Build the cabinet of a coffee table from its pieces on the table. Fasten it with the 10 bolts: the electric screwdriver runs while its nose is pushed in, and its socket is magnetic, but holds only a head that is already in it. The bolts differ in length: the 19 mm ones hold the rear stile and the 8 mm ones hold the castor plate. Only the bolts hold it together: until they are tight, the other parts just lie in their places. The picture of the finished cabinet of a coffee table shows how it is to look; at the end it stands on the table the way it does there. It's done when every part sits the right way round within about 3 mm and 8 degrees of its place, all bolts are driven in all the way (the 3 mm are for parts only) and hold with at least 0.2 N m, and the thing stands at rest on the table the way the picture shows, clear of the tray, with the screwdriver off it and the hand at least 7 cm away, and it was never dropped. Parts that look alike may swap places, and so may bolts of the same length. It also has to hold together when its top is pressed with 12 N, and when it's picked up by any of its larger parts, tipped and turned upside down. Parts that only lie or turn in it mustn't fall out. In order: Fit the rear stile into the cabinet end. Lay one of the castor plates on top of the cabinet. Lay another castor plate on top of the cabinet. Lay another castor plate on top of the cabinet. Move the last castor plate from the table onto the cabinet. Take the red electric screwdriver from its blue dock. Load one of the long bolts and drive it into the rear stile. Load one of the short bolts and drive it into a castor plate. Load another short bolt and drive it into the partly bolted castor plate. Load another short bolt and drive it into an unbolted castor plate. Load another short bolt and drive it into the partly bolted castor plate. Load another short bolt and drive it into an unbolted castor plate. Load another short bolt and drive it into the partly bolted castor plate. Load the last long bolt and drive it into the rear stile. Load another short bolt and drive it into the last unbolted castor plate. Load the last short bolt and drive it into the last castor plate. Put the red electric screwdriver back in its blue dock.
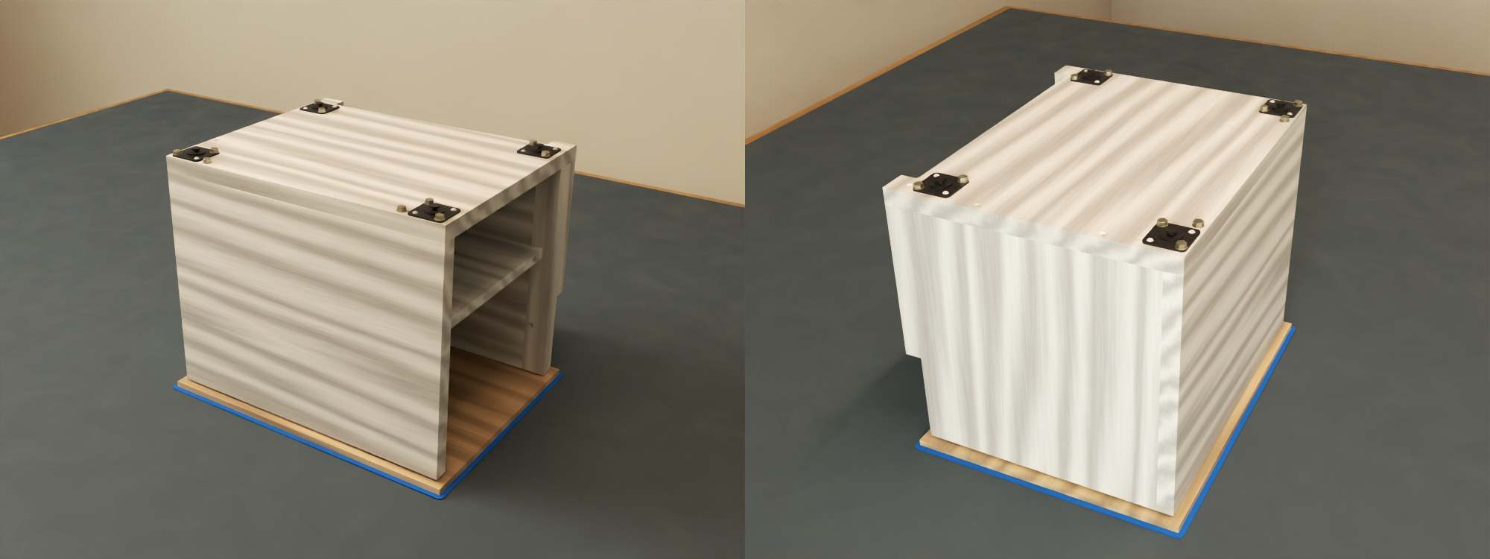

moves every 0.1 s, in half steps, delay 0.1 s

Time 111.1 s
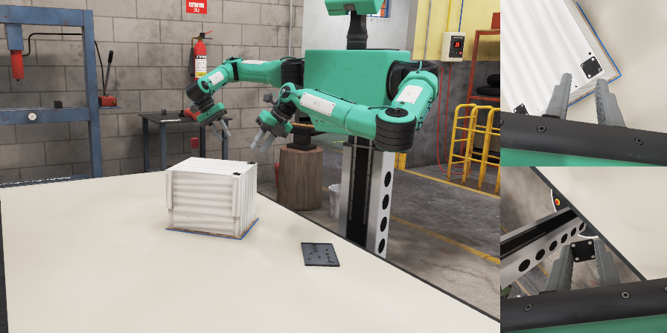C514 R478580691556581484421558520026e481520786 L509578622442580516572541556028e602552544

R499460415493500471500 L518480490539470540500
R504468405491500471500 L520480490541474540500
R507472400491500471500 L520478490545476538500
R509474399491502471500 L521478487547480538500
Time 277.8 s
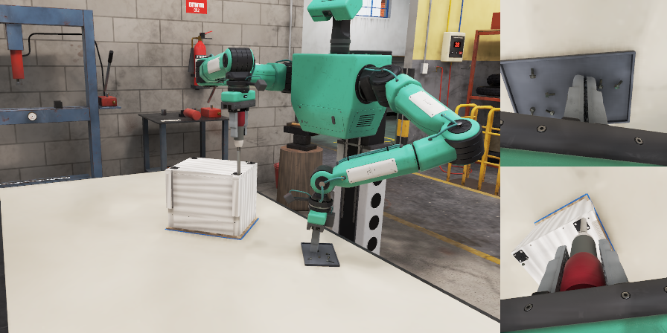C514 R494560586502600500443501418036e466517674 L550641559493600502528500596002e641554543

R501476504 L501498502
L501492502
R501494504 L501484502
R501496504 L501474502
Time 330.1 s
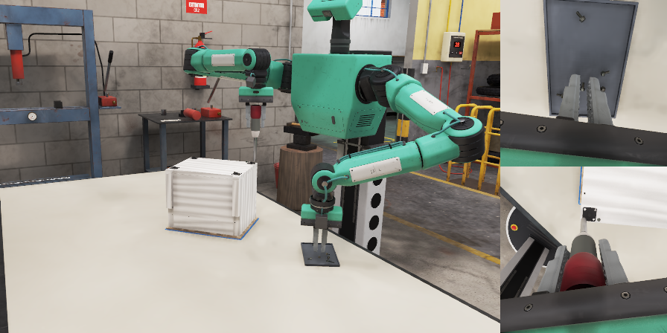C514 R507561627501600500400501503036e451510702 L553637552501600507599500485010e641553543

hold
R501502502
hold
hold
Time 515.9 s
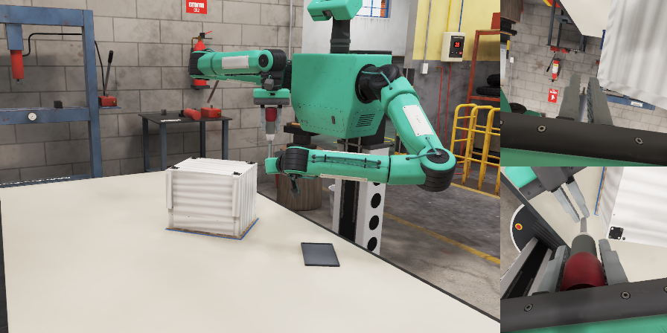C514 R519561616500600501400500496036e459512686 L520594616470533589405500469010e628574550

R501492502 L501496498
R501488502 L504496493
R495480506498502501500 L506496479496500499500
R485472511498504501500 L509494468489500497540
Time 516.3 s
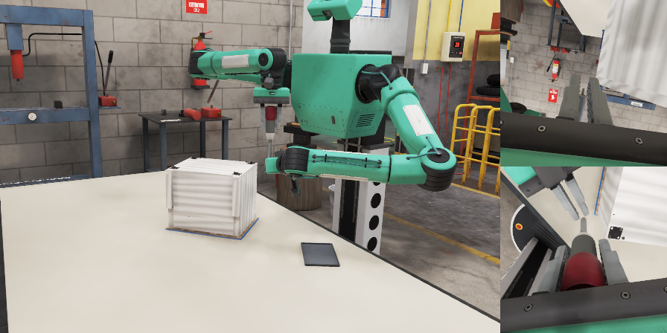C514 R518560615500600501400500497036e459511686 L520593613470534589405500469010e628573550

R469468520500506500500 L513492452479500494500
R452466527500510500500 L515490441470500490500
R433468535500514500500 L514486431458500486500
R421476541500516500500 L513480425451500484500
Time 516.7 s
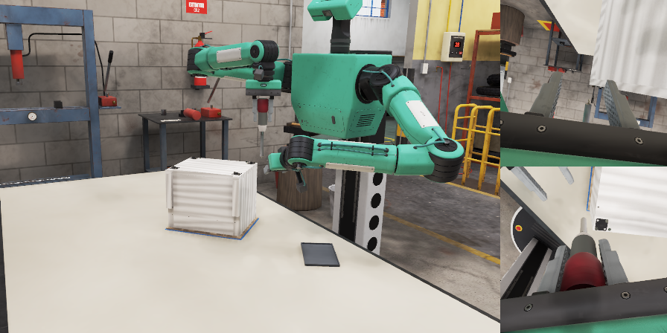C514 R509553620500600501400500504036e454509695 L523591600473554580405500469050e630564545

R411486544500516500500 L515478420447500483500
R409492545500516500500 L517478419444500482500
R408494543500518500500 L519476417442500482500
R407496543500518500500 L516476416442500482500
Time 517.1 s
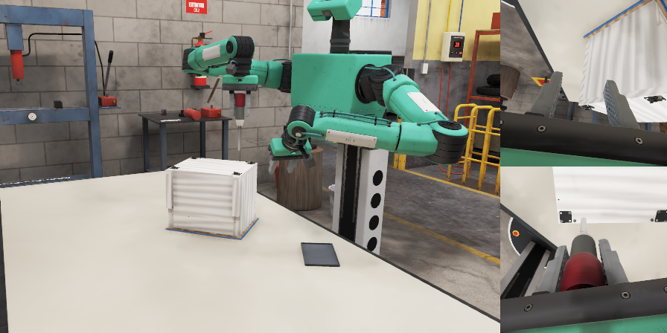C514 R489552629501600500401501516036e448510711 L527587582483584551405500468050e628551540

R405496544500516500500 L515476418444500482500
R405496544500516500500 L511474421446500481500
R408496543498518501500 L512474429453500483500
R415498543499518502500 L512476442460502487500
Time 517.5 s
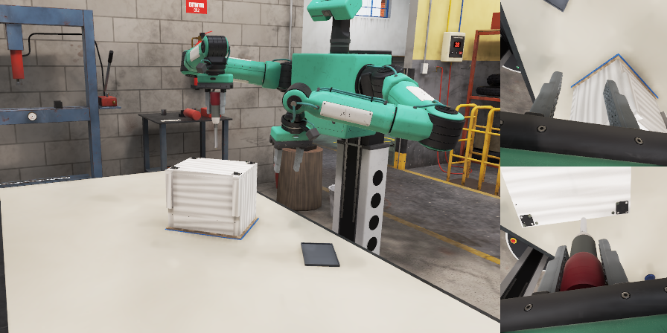C514 R468551637501600500404501529036e445512726 L530582565495599516405500468050e623543538

R426502537501514502500 L511482459470502490500
R440508531500512500500 L507490475481500493500
R455514522500510500500 L504496486491500497500
R471516515
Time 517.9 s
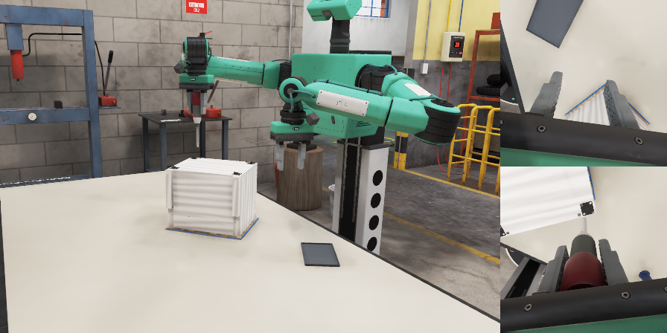C514 R454554643501600500407501538036e445514735 L531579558500600501405500468050e620541538

R488512508500502500500
R497508505
hold
R502500501
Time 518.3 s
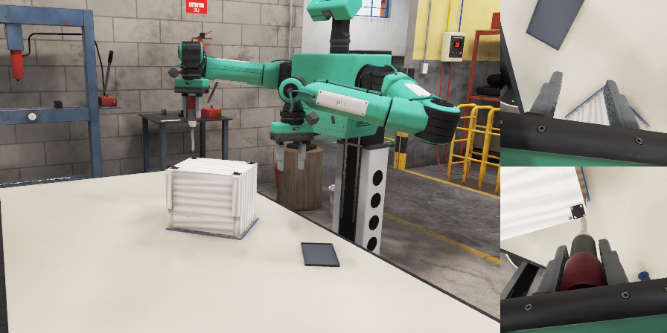C514 R452556644501600500408501539036e444516736 L531579558500600500405500468050e620541538

L501498502
hold
hold
hold
hold
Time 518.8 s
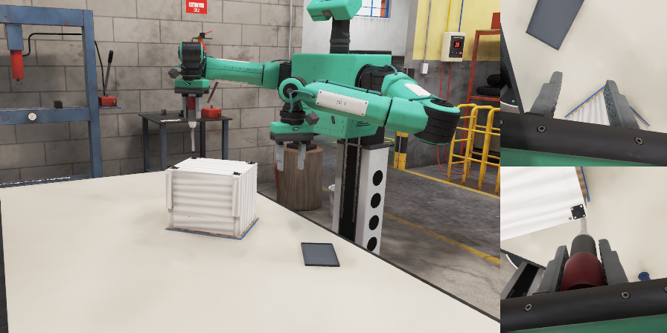C514 R452557644501600500408501539036e444516736 L531579558500600500405500468050e620541538

hold
hold
hold
hold
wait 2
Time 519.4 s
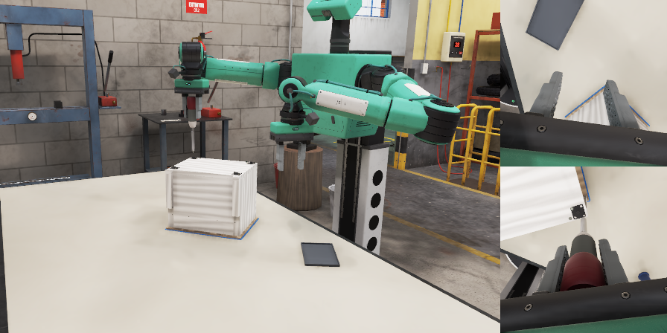C514 R452556644501600500408501539036e444516736 L531579558500600500405500468050e620541538

hold
hold
hold
hold
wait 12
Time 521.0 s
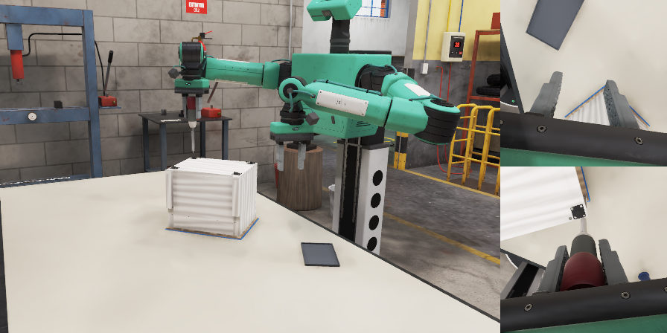C514 R452556644501600500408501539036e444516736 L531579558500600500405500468050e620541538

hold
R501500502
R500508500e501498496
R499512498 Le496494499
R499510498
R501508502
